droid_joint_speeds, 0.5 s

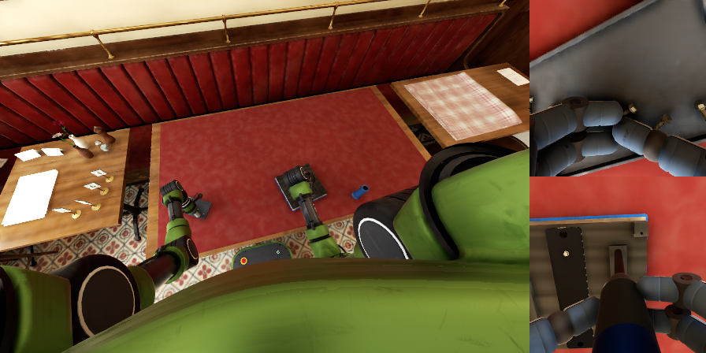R joints -5 -16 113 -38 -89 -103, 373 -264 903, -1 1 -100, -26 97 1, 18, tips 0 -17 126, 12 21 130, -12 16 129. L joints 15 9 63 9 -104 15, 447 305 763, 12 6 -99, -85 -50 -14, 0, tips 0 5 128, 12 -6 131, -12 -6 131. Torso joints 752. Base. Camera 90 -13 1738, 44 -10 -89, -23 -97 0

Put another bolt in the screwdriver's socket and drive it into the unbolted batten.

[0.00, 0.00, 0.00, 0.00, 0.00, 0.00, 0.97, 0.000, 0.000, 0.000, 0.000, 0.000, 0.000, 0.000, 0.000, 0.000, 0.00, -0.01, 0.03, 0.00, -0.02, 0.00, 1.00, 0.000, -0.029, -0.023, 0.000, 0.024, -0.016, 0.000, 0.024, -0.014, 0.000, 0.000, 0.000, 0.000]
